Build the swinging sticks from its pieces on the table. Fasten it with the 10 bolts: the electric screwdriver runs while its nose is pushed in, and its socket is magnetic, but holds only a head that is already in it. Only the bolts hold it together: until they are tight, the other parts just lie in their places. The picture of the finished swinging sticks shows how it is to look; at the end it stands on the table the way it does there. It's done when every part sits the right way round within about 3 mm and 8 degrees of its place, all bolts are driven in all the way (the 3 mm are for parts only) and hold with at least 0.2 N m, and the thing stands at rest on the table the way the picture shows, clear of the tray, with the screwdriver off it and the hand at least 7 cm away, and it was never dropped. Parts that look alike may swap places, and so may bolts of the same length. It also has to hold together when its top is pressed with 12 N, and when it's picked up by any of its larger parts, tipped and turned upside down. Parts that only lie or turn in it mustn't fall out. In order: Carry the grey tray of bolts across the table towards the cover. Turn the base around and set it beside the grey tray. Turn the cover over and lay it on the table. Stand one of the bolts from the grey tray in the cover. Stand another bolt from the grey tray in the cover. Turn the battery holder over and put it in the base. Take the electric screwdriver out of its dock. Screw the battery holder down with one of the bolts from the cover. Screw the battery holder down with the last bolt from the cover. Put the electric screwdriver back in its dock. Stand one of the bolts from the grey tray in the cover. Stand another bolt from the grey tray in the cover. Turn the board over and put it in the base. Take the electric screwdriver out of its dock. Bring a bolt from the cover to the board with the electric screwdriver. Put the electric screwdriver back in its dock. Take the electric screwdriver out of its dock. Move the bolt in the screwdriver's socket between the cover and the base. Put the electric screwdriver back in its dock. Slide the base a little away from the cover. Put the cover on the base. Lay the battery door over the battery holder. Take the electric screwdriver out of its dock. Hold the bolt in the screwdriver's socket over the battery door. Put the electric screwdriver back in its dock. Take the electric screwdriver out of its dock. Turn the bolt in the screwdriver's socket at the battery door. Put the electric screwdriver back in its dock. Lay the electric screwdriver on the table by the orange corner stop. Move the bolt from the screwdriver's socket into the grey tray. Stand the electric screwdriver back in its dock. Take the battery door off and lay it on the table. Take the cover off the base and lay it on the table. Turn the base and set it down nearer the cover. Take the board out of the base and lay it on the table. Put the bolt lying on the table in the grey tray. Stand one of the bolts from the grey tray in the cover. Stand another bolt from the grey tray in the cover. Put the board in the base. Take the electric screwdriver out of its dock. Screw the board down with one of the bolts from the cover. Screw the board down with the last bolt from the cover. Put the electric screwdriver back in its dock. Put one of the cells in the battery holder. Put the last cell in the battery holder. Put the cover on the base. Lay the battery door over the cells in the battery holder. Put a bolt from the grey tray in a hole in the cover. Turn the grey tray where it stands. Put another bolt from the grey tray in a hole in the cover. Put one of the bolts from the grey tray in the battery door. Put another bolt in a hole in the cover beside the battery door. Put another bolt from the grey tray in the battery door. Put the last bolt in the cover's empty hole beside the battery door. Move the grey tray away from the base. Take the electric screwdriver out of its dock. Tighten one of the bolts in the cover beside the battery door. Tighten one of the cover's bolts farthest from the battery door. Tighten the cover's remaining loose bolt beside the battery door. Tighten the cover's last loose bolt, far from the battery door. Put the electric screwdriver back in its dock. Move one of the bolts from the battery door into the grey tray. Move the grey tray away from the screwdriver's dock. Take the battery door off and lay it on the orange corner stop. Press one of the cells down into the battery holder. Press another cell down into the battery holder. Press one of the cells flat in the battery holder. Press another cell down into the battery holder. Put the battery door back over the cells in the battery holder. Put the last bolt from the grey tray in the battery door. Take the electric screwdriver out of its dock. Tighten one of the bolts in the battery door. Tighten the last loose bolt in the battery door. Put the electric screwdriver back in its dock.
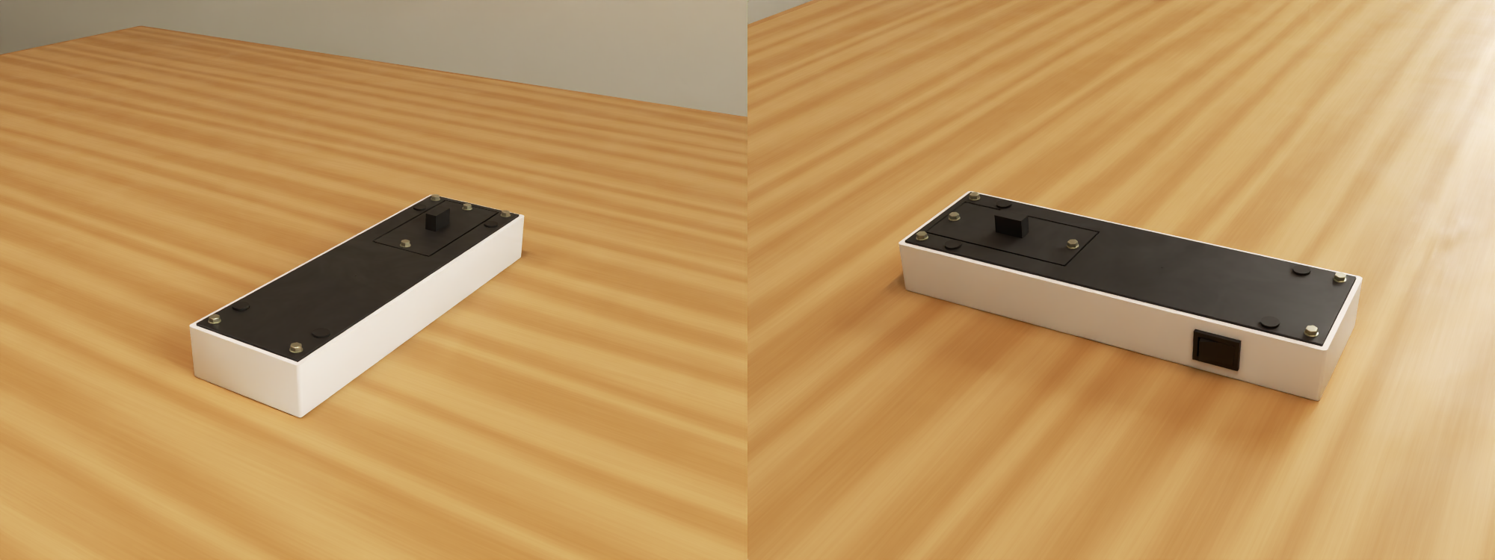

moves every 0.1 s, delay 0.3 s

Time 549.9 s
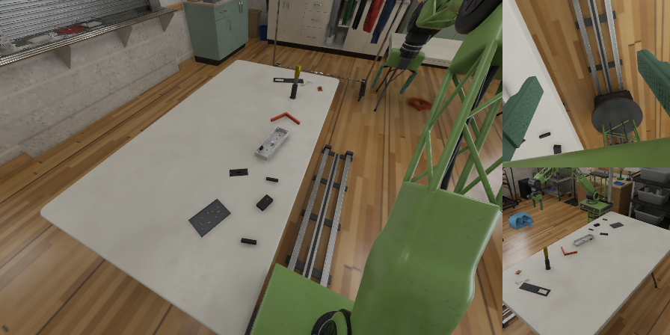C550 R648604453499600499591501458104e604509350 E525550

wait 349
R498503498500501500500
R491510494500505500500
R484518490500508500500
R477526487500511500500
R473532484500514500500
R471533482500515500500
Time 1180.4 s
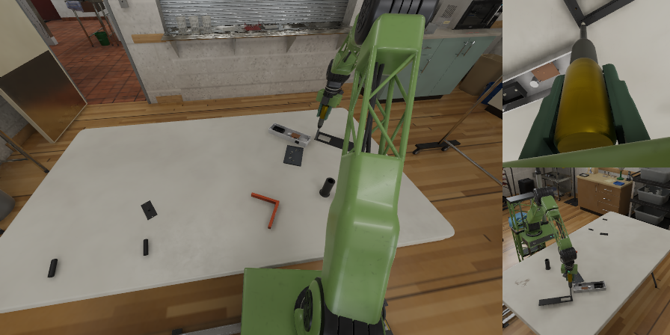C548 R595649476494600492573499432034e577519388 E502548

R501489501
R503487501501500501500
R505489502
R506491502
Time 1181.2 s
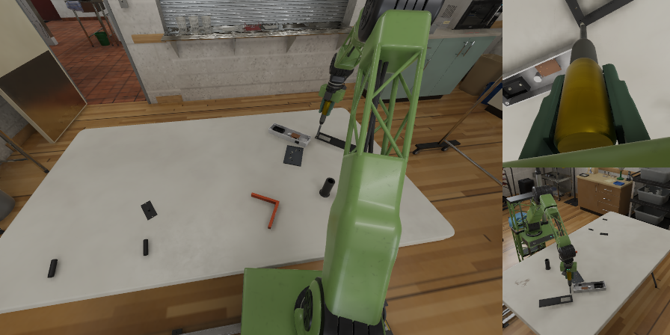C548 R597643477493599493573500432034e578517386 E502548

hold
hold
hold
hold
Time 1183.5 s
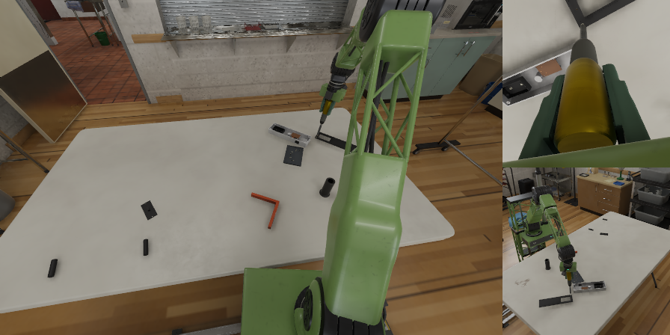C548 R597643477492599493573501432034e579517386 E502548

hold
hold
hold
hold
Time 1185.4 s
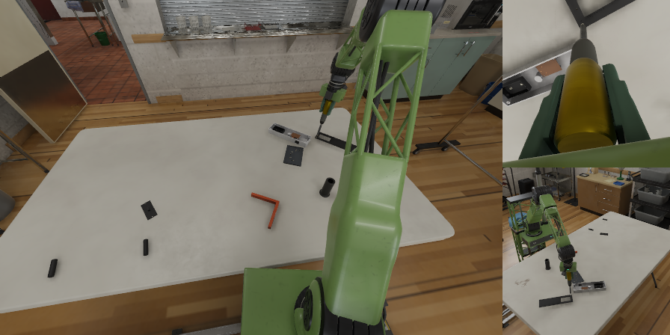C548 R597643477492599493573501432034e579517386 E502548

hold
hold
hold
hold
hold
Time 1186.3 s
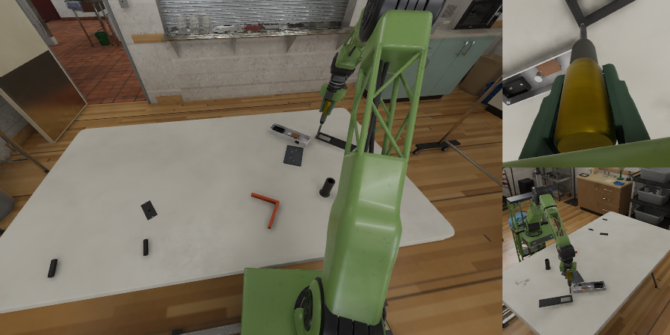C548 R597643477492599493573501432034e579517386 E502548

hold
hold
hold
hold
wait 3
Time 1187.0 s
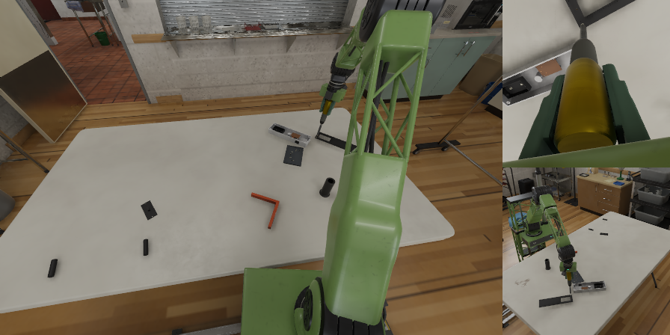C548 R597643477492599493573501432034e579517386 E502548

hold
hold
hold
hold
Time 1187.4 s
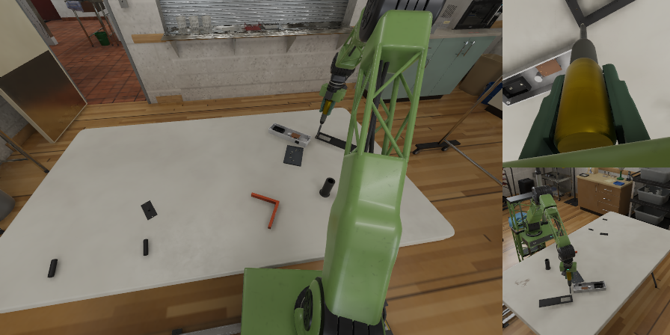C548 R597643477492599493573501432034e579517386 E502548

hold
hold
hold
hold
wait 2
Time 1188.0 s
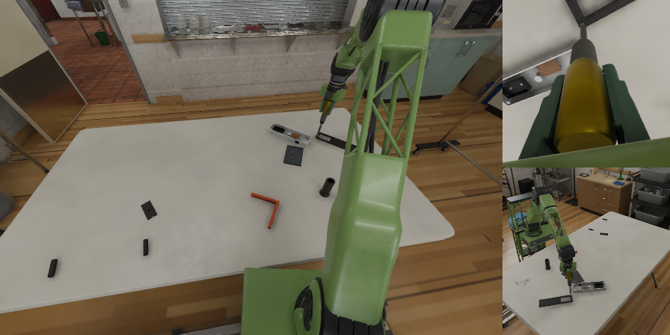C548 R597643477492599493573501432034e579517386 E502548

hold
hold
hold
hold
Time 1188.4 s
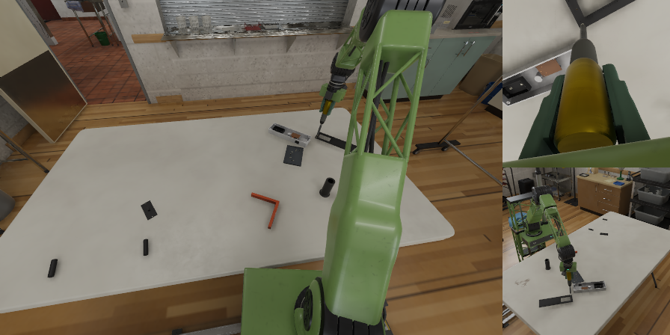C548 R597643477492599493573501432034e579517386 E502548

hold
hold
hold
hold
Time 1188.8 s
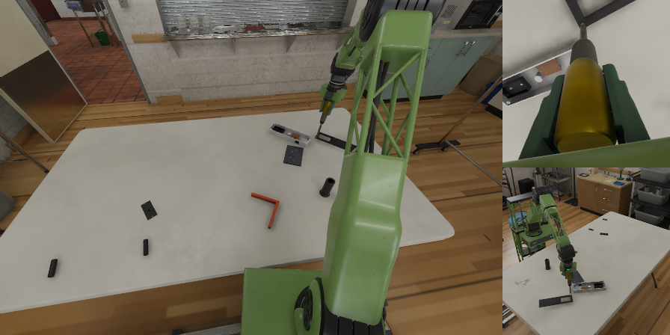C548 R597643477492599493573501432034e579517386 E502548

hold
hold
hold
hold
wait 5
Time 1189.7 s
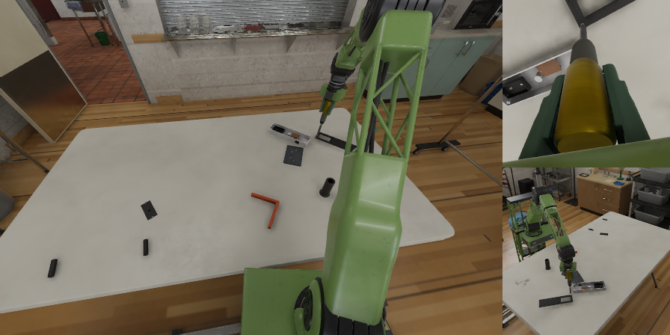C548 R597643477492599493573501432034e579517386 E502548

hold
hold
hold
hold
hold
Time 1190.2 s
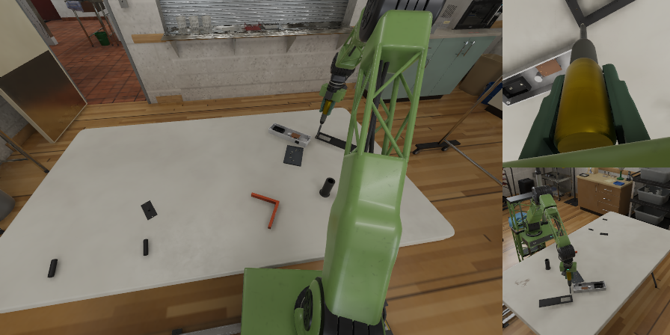C548 R597643477492599493573501432034e579517386 E502548

hold
hold
hold
hold
hold
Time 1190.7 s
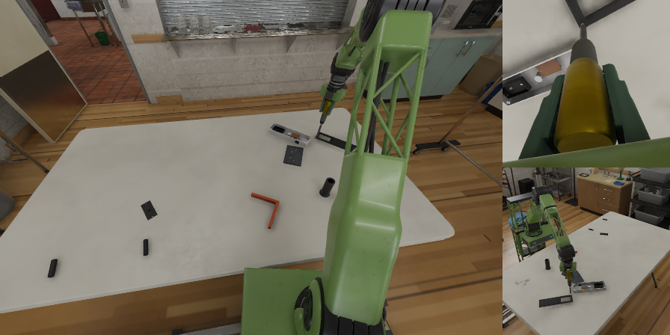C548 R597643477492599493573501432034e579517386 E502548

hold
hold
hold
hold
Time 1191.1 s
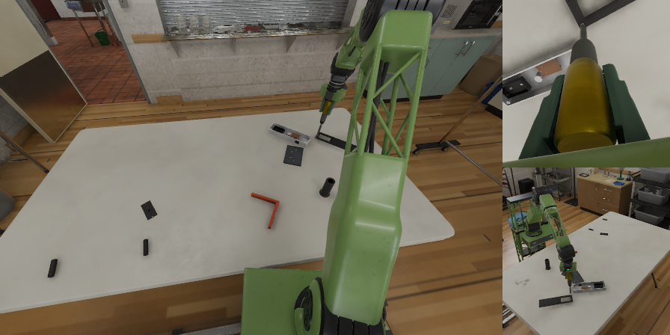C548 R597643477492599493573501432034e579517386 E502548

hold
hold
hold
hold
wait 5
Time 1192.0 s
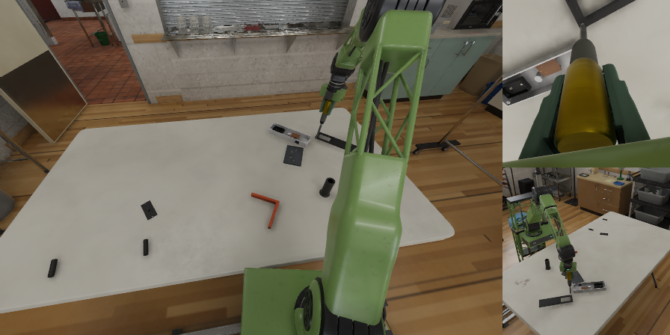C548 R597643477492599493573501432034e579517386 E502548

hold
hold
hold
hold
hold
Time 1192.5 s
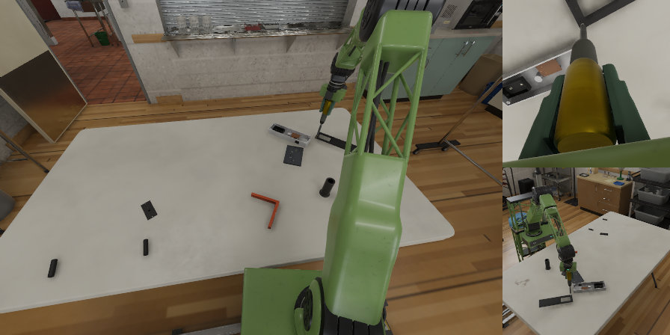C548 R597643477492599493573501432034e579517386 E502548

hold
hold
hold
hold
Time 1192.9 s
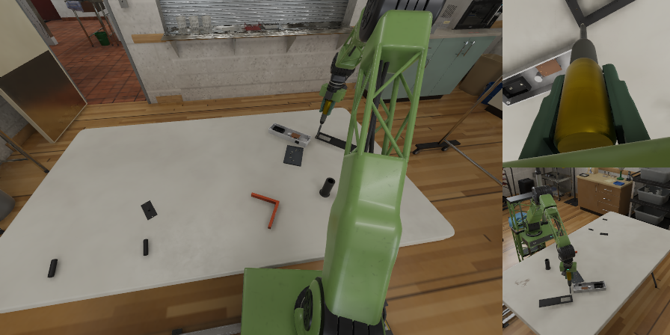C548 R597643477492599493573501432034e579517386 E502548

hold
hold
hold
hold
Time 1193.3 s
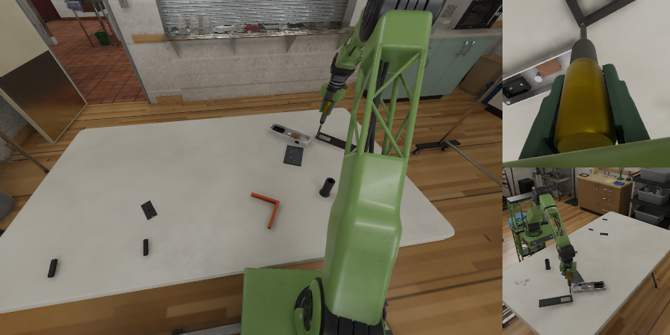C548 R597643477492599493573501432034e579517386 E502548

hold
hold
hold
hold
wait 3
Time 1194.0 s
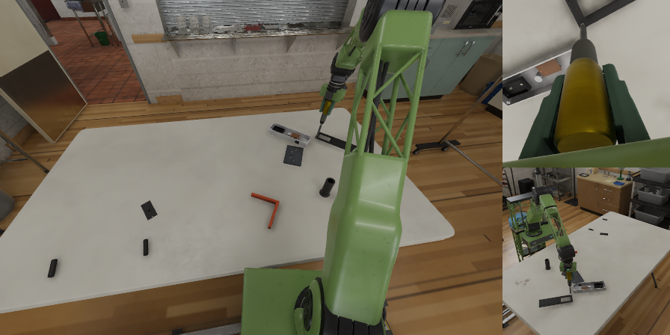C548 R597643477492599493573501432034e579517386 E502548

hold
hold
hold
hold
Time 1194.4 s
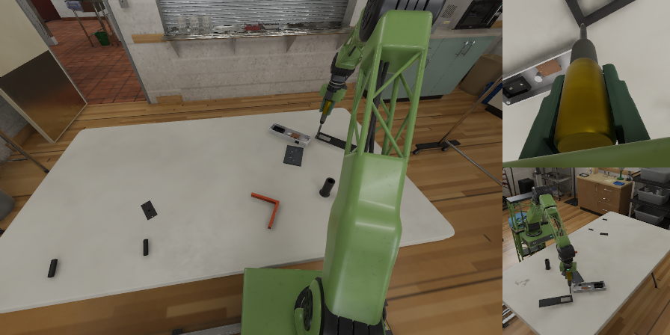C548 R597643477492599493573501432034e579517386 E502548

hold
hold
hold
hold
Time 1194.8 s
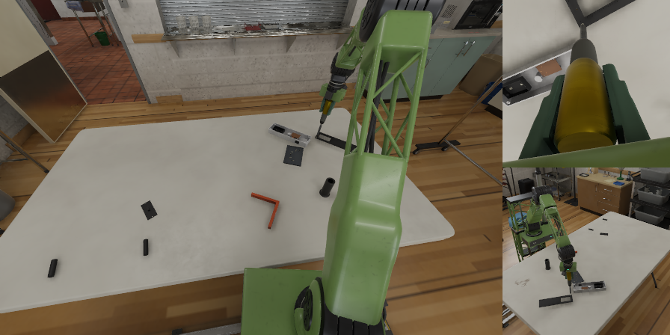C548 R597643477492599493573501432034e579517386 E502548

hold
hold
hold
hold
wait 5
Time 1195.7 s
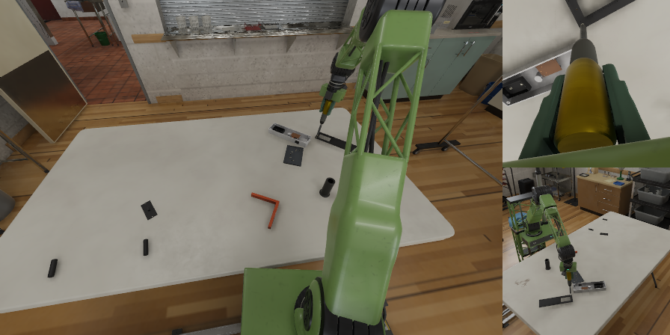C548 R597643477492599493573501432034e579517386 E502548

hold
hold
hold
hold
hold
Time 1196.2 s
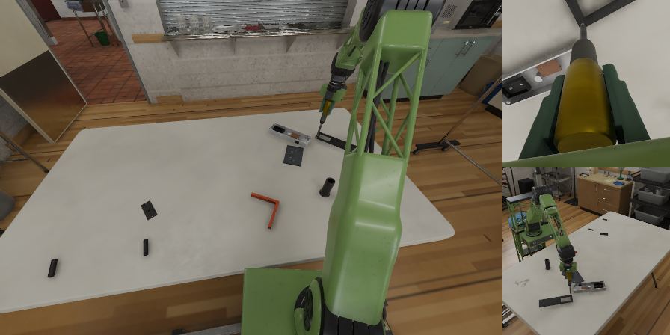C548 R597643477492599493573501432034e579517386 E502548

hold
hold
hold
hold
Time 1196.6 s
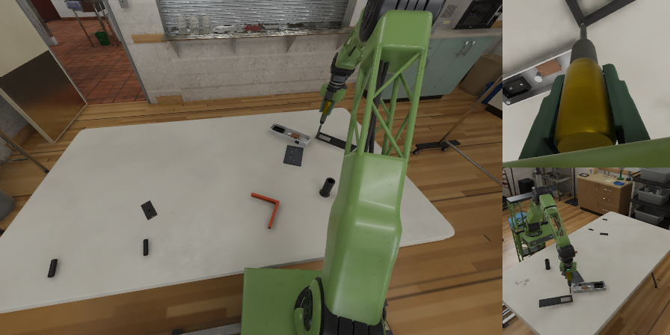C548 R597643477492599493573501432034e579517386 E502548

hold
hold
hold
hold
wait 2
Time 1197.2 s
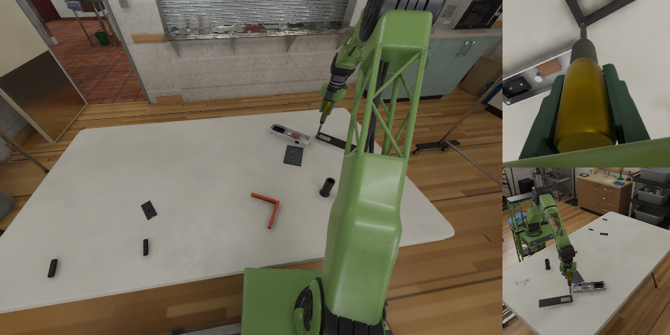C548 R597643477492599493573501432034e579517386 E502548

hold
hold
hold
hold
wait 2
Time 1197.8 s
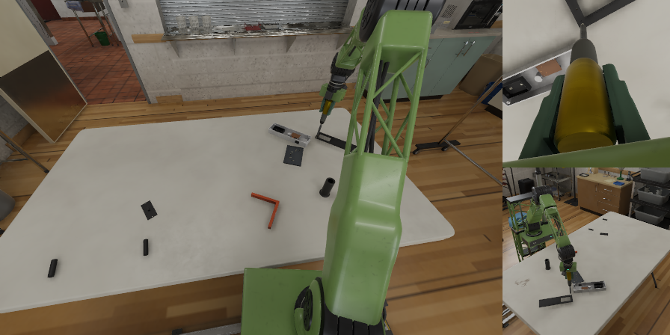C548 R597643477492599493573501432034e579517386 E502548

hold
hold
hold
hold
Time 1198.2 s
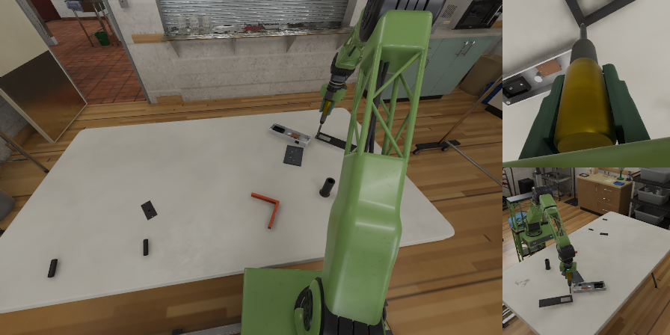C548 R597643477492599493573501432034e579517386 E502548

hold
hold
hold
hold
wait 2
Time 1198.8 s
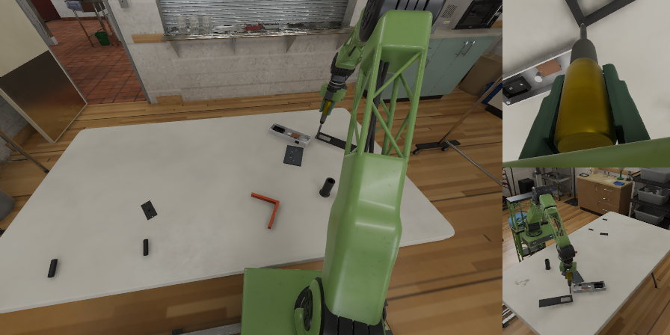C548 R597643477492599493573501432034e579517386 E502548

hold
hold
hold
hold
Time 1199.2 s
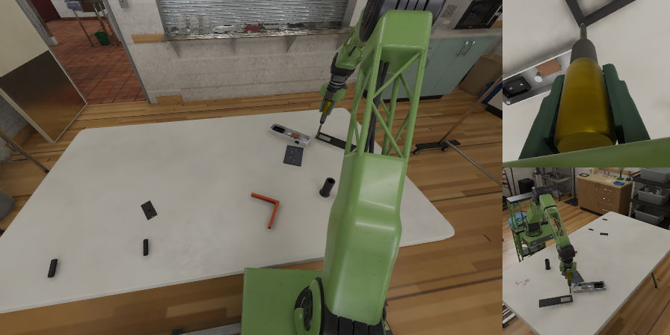C548 R597643477492599493573501432034e579517386 E502548

hold
hold
hold
hold
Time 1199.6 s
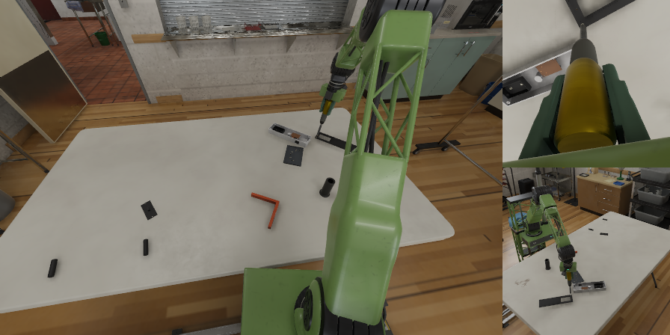C548 R597643477492599493573501432034e579517386 E502548

hold
hold
hold
hold
hold
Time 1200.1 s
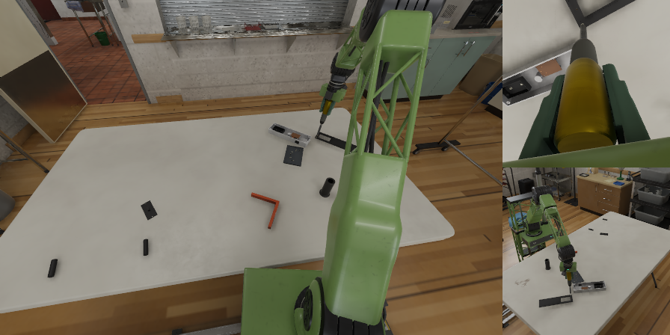C548 R597643477492599493573501432034e579517386 E502548

hold
hold
hold
hold
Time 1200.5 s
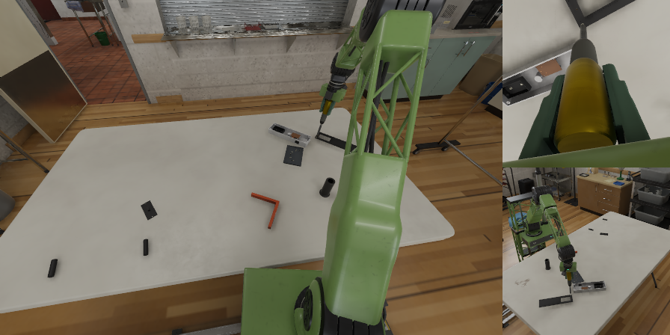C548 R597643477492599493573501432034e579517386 E502548

hold
hold
hold
hold
hold
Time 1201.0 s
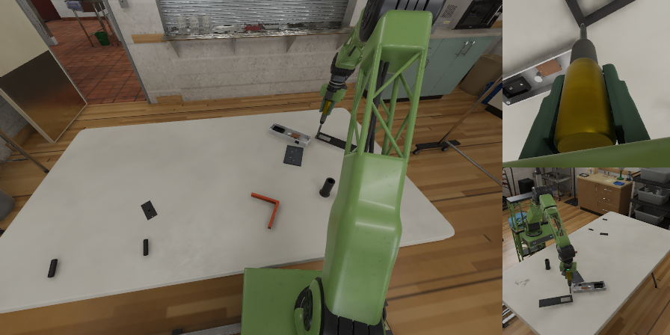C548 R597643477492599493573501432034e579517386 E502548

hold
hold
hold
hold
hold
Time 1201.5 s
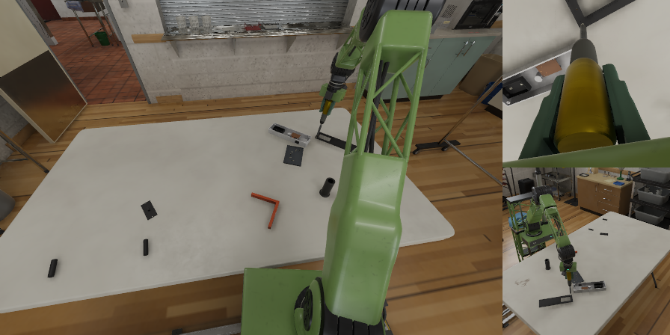C548 R597643477492599493573501432034e579517386 E502548

hold
hold
hold
hold
hold
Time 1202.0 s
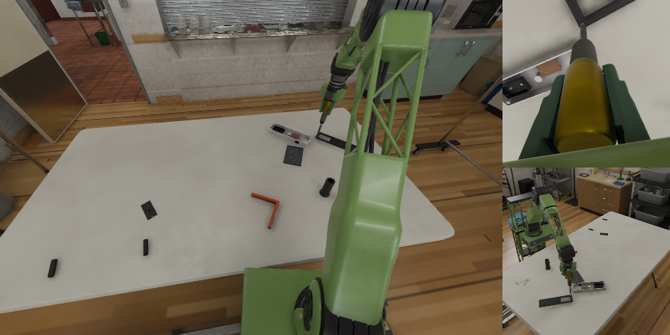C548 R597643477492599493573501432034e579517386 E502548

hold
hold
hold
hold
hold
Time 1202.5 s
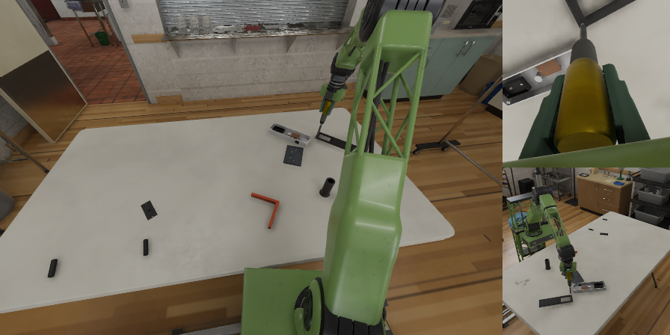C548 R597643477492599493573501432034e579517386 E502548

hold
hold
hold
hold
hold
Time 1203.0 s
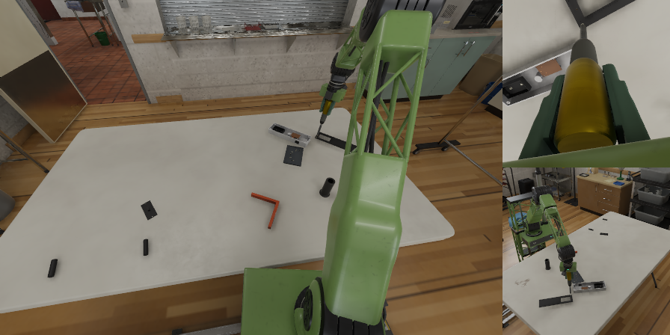C548 R597643477492599493573501432034e579517386 E502548

hold
hold
hold
hold
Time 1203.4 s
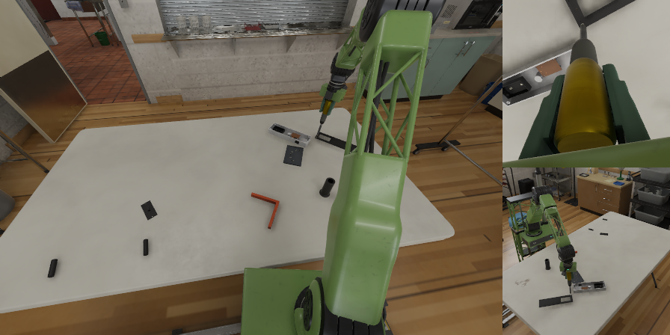C548 R597643477492599493573501432034e579517386 E502548

hold
hold
hold
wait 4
R500492499
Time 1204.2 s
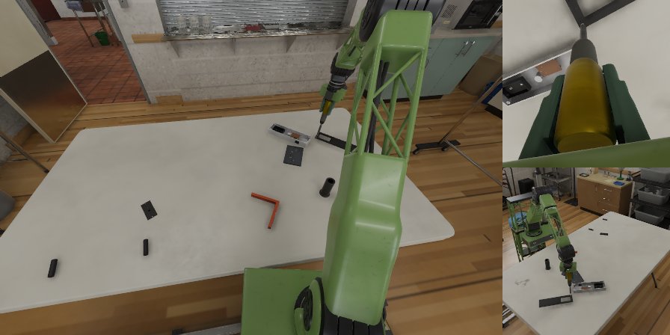C548 R597643477492599493573501432034e579517386 E502548

R499482498500501500500
R498480486500504499500
R497485469500508499500
R495488458500510500500
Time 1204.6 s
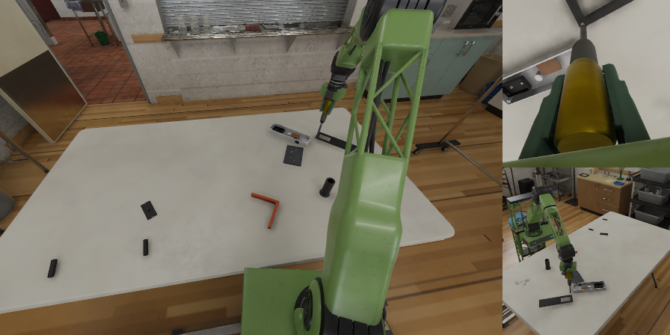C548 R597640477492599493573501432034e579517385 E502548

R494488455500512500500
R493488454500512500500
R494487452500512500500
R494488450500512500500
